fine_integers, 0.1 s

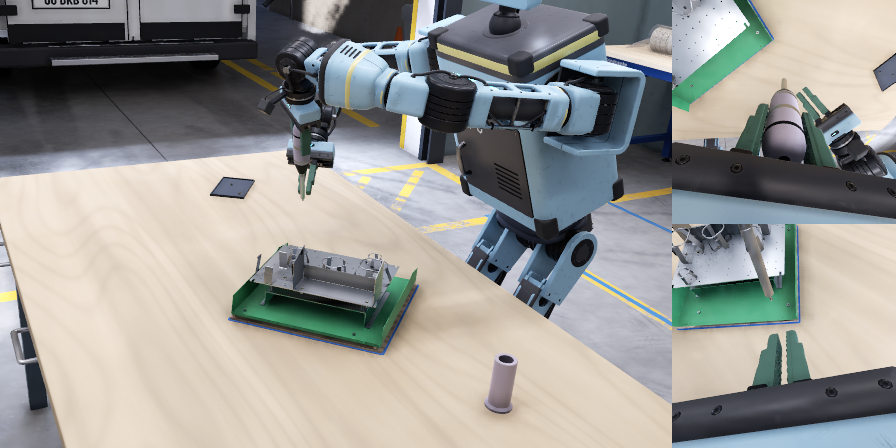R 481 -168 907, 41 60 -68, 82 -57 -1, 8. L 544 -67 1054, -21 -28 -94, 1 -96 29, 36. Base. Camera 1226 1378 1546, -44 -81 -39, -89 45 6
48145,-16839,90705,-22903,-11827,-9904,764,54359,-6698,105416,28325,-361,-3025,3579,0,0,0

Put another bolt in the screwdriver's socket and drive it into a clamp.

48378,-20213,90059,-23316,-12224,-9313,1764,55634,-3084,105049,29144,-214,-2473,0,1,-3,0
